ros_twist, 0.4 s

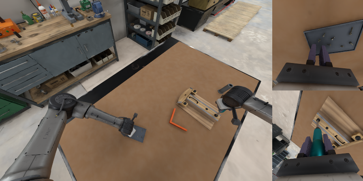R 413 -532 224, 0 -43 -90, -1 90 -43, 34. L 308 54 34, 0 0 -100, -65 -76 0, 14. Base. Head 0 60. Camera 227 0 753, 50 0 -87, 0 -100 0

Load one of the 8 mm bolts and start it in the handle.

right_twist: {linear: {x: -0.001, y: -0.013, z: 0.029}, angular: {x: 0.07, y: 0.00, z: 0.00}}
right_gripper: {position: 0.000}
left_twist: {linear: {x: 0.000, y: 0.000, z: 0.000}, angular: {x: 0.00, y: 0.00, z: 0.00}}
left_gripper: {position: 0.014}
cmd_vel: {linear: {x: 0.000, y: 0.000}, angular: {z: 0.000}}
head: {pan: 0.00, tilt: 0.00}
